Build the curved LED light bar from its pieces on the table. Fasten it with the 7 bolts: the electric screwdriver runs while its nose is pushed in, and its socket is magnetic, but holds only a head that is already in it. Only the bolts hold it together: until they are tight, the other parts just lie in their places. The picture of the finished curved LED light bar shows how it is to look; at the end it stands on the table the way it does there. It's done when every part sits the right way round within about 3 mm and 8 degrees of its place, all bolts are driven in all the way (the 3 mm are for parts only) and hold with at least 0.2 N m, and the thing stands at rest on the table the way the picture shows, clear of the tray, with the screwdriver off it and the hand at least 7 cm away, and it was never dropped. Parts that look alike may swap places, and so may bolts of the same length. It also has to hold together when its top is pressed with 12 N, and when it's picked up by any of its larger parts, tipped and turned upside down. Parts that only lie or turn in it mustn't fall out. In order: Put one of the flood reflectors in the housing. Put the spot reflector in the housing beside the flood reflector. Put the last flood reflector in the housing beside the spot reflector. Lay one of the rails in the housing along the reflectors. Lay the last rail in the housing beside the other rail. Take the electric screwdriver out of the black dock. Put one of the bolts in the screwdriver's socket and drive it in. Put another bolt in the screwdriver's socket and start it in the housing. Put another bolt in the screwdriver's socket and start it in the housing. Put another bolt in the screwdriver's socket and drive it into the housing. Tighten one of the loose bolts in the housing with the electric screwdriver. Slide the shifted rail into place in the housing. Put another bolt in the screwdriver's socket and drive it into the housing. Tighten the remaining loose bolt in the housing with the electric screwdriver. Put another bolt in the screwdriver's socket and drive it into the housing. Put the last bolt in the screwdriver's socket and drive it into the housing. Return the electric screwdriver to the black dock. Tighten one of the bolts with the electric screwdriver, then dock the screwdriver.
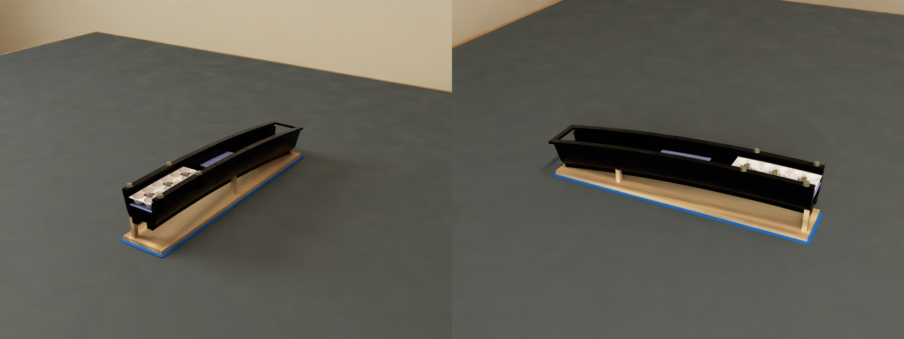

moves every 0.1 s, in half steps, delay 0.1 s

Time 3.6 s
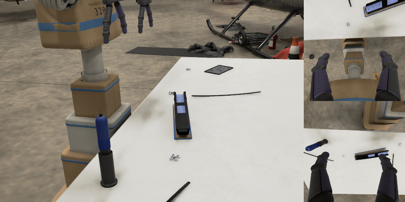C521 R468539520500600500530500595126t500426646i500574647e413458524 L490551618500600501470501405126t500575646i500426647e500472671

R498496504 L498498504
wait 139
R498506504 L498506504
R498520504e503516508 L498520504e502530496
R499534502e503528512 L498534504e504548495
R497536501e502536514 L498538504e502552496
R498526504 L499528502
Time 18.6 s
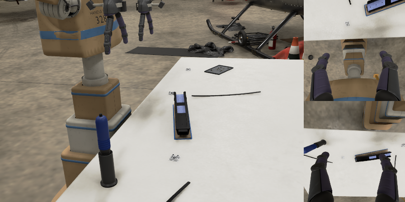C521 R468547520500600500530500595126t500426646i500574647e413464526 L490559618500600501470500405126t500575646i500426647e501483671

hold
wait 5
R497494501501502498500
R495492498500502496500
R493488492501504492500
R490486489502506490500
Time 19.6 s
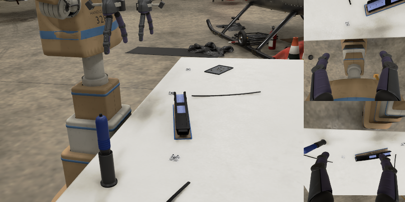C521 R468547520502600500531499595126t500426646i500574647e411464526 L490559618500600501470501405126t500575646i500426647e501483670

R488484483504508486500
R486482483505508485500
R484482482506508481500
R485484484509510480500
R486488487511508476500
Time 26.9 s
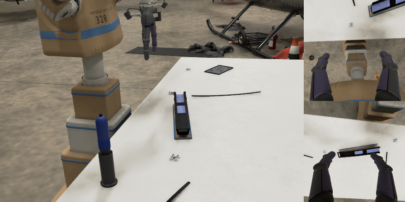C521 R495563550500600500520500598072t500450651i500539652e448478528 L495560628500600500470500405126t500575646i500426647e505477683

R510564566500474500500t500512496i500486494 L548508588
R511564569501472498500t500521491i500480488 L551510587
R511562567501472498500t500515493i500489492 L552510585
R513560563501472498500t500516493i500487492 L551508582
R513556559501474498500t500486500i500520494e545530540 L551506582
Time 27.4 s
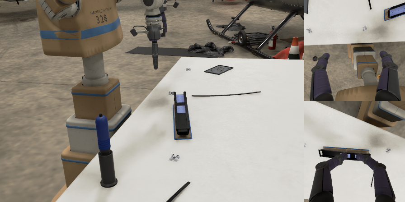C521 R498579565499600500498500600017t500477643i500510641e459485534 L508563647500600500470500405126t500575646i500426647e510477700

R510552555501476498500t500490493i500518492 L550506584e496496573
R507540543501482498500t500491489i500520493 L546506582
R502526529501488498500 L542504576e492500562
R500512515501494498500t500499494 L534502560
R499504506t500502497 L526502540
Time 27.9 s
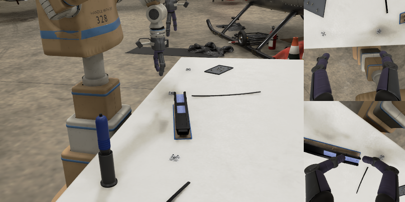C521 R501591577500600500480500598041t500470632i500528631e468491543 L521565668499600500470500405126t500575646i500426647e510478720

L512500521501500498500
Rt500499501
Rt500498501
hold
hold
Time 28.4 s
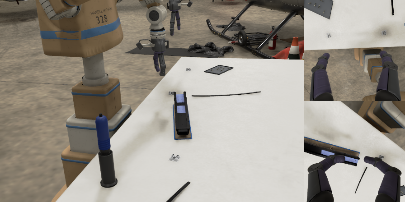C521 R501592578500600500479500598043t500470630i500530631e469492544 L525566674500600500470500405126t500575646i500426647e509479724

hold
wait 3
L497498501 B500507500
B499520500
B498535500
B498547500
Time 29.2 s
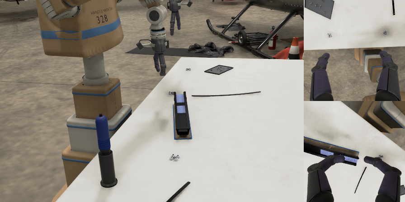C521 R502592580500600501479499598044t500469630i500530631e470492547 L525566676500600501470501405126t500575646i500426647e510479728

B498556500
B498560501
B497560501
B497556500
B498546500
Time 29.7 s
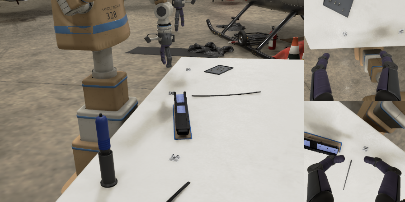C521 R511592611500600500479500598044t500469630i500530631e478492579 L534566707500600500470500405126t500575646i500426647e519479760

B499532501
B499518501
hold
hold
hold
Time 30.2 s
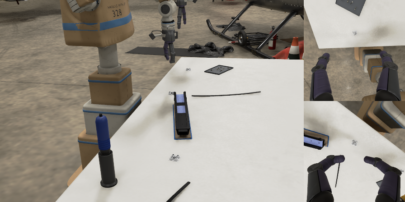C521 R514592622500600500479500598044t500469630i500530631e480492587 L536566718500600500470500404126t500575646i500426647e521479768

hold
hold
hold
hold
hold
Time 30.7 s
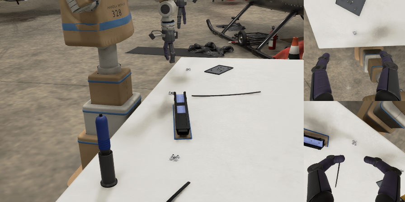C521 R513592623500600500479500598044t500469630i500530631e481492588 L536566719500600500470500404126t500575646i500426647e521479769

hold
hold
hold
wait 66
R498504499500502500500t500502500
R502538501500516500500t500504499i500496499
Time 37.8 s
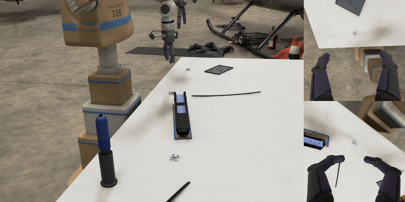C521 R513592622500600500479500598044t500470630i500530631e481492588 L536566718500600500470500404126t500575646i500426647e521479769

R503574503500532500500t500507498i500490497
R505594504500538500500t500512496i500482493
R503596503498536499500t500516493i500476488
R498594499498522499500t500512496i500484493
R496590500t500492504i500512507
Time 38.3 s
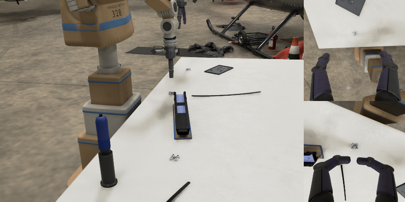C521 R515612623499600499505501600006t500486624i500509622e486506590 L536566718500600500470500404126t500575646i500426647e521479769

R496558498501502498500t500487506
R498520499
hold
Rt500499501
hold
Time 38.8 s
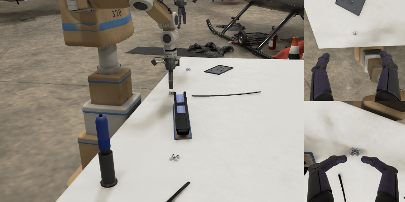C521 R515623623499600500507500600033t500475630i500524631e487516591 L536566718500600500470500404126t500575646i500426647e521479769

hold
hold
hold
Rt500500499
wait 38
R496502498t500501500i500499499
R496518500i500499500
R496534500498498499500
R497536501
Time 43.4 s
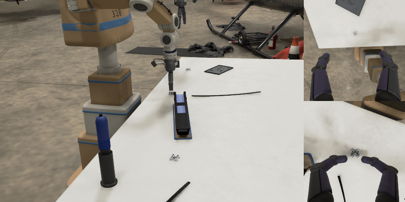C521 R514625623499600499507501600032t500476630i500524630e487518591 L536566718500600500470500404126t500575646i500426647e521479769

R499530502
R499514502
hold
hold
hold
hold
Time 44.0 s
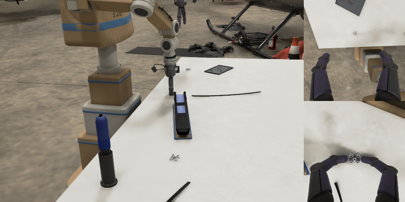C521 R515631623500600499506501600031t500476630i500523631e488523593 L536566718500600500470500404126t500575646i500426647e521479769

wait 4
R498502499
R498506499500502500500
R498506499
R498506499
R498504499i500501501
Rt500500501
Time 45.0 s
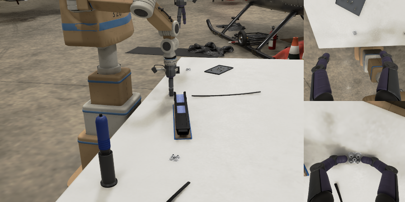C521 R515631623500600499507501600031t500476629i500523629e488523593 L536566718500600500470500404126t500575646i500426647e521479769

hold
Ri500501502
Ri500502502
Rt500500502
Ri500502503e490536484
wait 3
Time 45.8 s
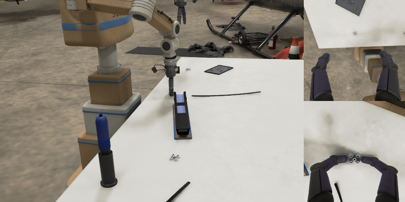C521 R515631623500600499507501600030t500476630i500523630e487527591 L536566718500600500470500404126t500575646i500426647e521479769

Ri500501502
Rt500502500i500497500
R498502499t500504498i500494498
Ri500493497
Rt500504499i500494498
R496500500
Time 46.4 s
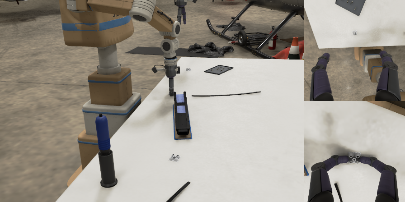C521 R515632623500600499507501600025t500479629i500520629e487527591 L536566718500600500470500404126t500575646i500426647e521479769

R496502500
Rt500504499i500494498
hold
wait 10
Re482556481
hold
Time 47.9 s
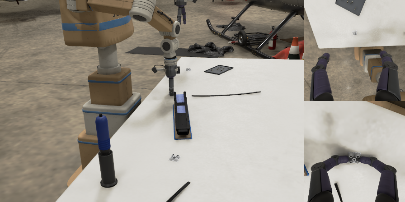C521 R515632623500600499507501600025t500479629i500520629e487527591 L536566718500600500470500404126t500575646i500426647e521479769

hold
hold
Ri500495499
R496504498t500502500i500496500
R496502498502498501500t500501500i500497500
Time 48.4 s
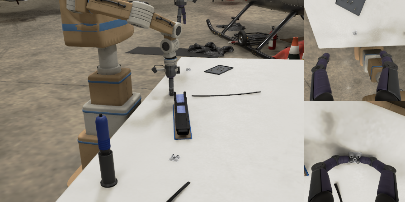C521 R515632623500600499507501600023t500480629i500520629e485534589 L536566718500600500470500404126t500575646i500426647e521479769

R496498498i500498500
R496494498
R496490498
R496482500t500501500
R496476500i500498500
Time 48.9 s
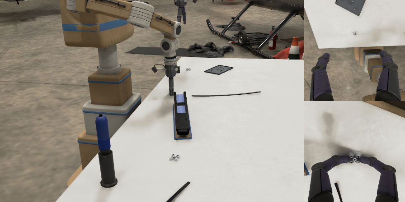C521 R515631623499600499506501600023t500480629i500519630e484533588 L536566718500600500470500404126t500575646i500426647e521479769

R498478499
R498486499t500501500
R498494499
hold
hold
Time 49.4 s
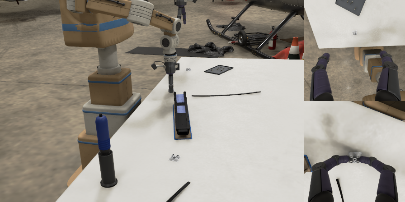C521 R515627623499600499506501600023t500480630i500519630e484531587 L536566718500600500470500404126t500575646i500426647e521479769

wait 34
R497496501 L496498498500498500500t500499501i500502501
R497488501 L497500492495490502500t500495502i500508503
R498476499 L497502483489478504500t500490503i500516504
R498460499 L496508470481458509500t500480505i500531506
R498446499 L493512457474442514500t500481504i500530504
R500436500e505446498 L491514452471432520500t500476501i500536499
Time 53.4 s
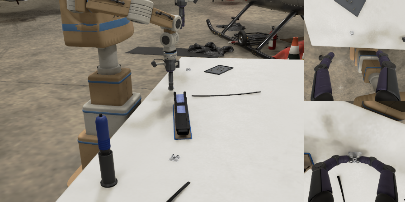C521 R515623623500600499506501600023t500480630i500519630e484529586 L536567715497600493486493401103t500563650i500443651e522482771

R498434499e505432502 L492514450471430524500t500484499i500523497
R498436499e503434503 L492514450472432529500t500486497i500519494
R500434500e500436504 L492514446470432532500t500488495i500513493
R501442503499498502500 L492518446472434538500t500499497i500498497
R505444504500490500500 L492514446475434541500t500511498i500478500
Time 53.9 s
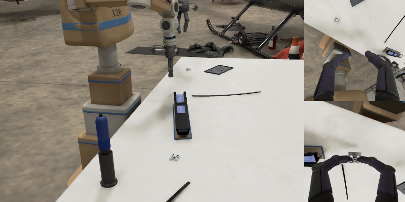C521 R515607623500600499506501600023t500480630i500519630e485514585 L534571701488593464548474416035t500534649i500482647e526494778

R503460503500474500500 L493516448476438544500t500518499i500467501
R501470503500460500500 L491516448476440548500t500509499i500478500
R503480503499452502500 L490516449478444554500i500490499
R505482504501450503500 L490518449479446556500t500495497i500502496
R505482504502450501500e501478513 L493518448480450559500t500497500i500505500
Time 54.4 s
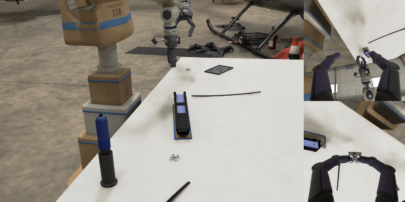C521 R516598624500600499480501598023t500480630i500519630e484506587 L533576687479576438592493461076t500547646i500454647e528510782

R503482503500450500500 L493516448481452562500t500488500i500518498e501566498
R503480503500450500500 L491514448482456564500t500479497i500530493
R505478504501450498500 L490514445482460569500t500479495i500528491
R505482504500450500500 L488518444483464571500t500482494i500524490
R507482503500452500500 L490516445483468571500t500491495i500512490
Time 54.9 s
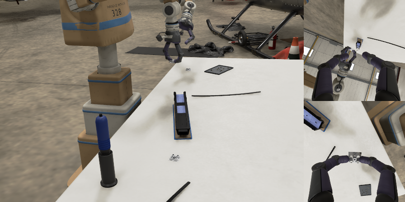C521 R518593626500600500439500579023t500480630i500519630e484500589 L531580673473551418590544497026t500525643i500483640e528527781

R506482505500452500500 L490516445484472574500t500513497i500483493
R505482504500450500500 L491516443485476577500t500508492i500483497
R505482504500452500500 L491516443486480575500
R505484504500456500500 L490518440485484577500t500503499i500500499
R503486503500468500500 L487514441487490573500t500508507i500510496
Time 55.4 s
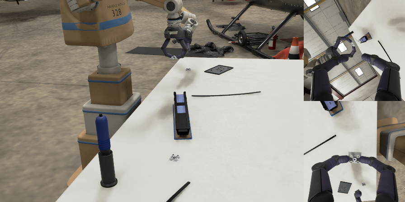C521 R520589627500600500411500546023t500480630i500519630e484496592 L529584658470520407543590506031t500525633i500478631e525547773

R499492502500480500500 L484512438489494563500t500499505i500519491
L479508425493496539500t500486496i500524486
L474504418t500483490i500518490e496524426
L477500435t500497493i500485508
L483498459
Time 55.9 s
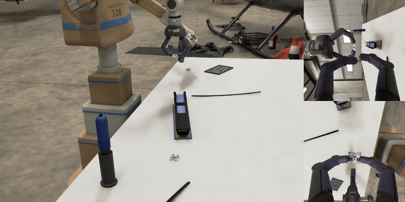C521 R520588627500600500405500530023t500480630i500519630e484494594 L525587640470499405499600499000t500517633i500501619e520562756

L490496482
R497496501 Lt500501500
hold
hold
hold
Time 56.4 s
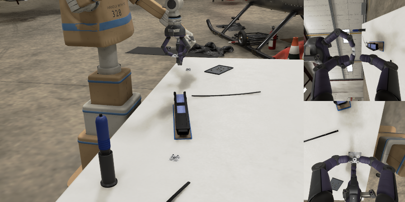C521 R520588627500600500405500531023t500480630i500519630e484495593 L523587635470500404500600500023t500520630i500480630e520562752

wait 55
L496496494
L490494478
L486490463
L484490458
L484492462
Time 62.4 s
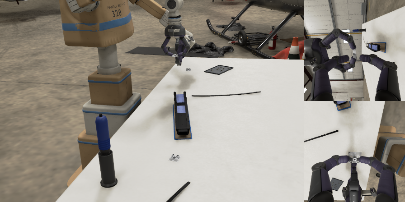C521 R520588627500600500405500531023t500480630i500519630e484495593 L521586629470499405500600499023t500520630i500480630e519562746

L485494469
L489496475500500500500
L493498486
hold
hold
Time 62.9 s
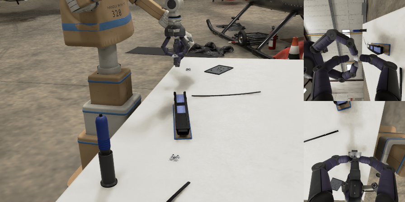C521 R520588627500600500405500531023t500480630i500519630e484495593 L519585623470499405500600499023t500520630i500480630e518563741

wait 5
L499496502
L498496504
hold
L499498502
hold
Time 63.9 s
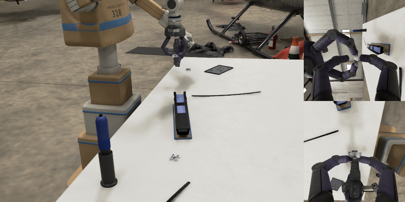C521 R520588627500600500405500531023t500480630i500519630e484495593 L520585624470499405500600499023t500520630i500480630e519563742

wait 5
Lt500499500i500501500
Lt500497499i500503499
hold
hold
Lt500499500
Li500501500
hold
Lt500499500i500502500
hold
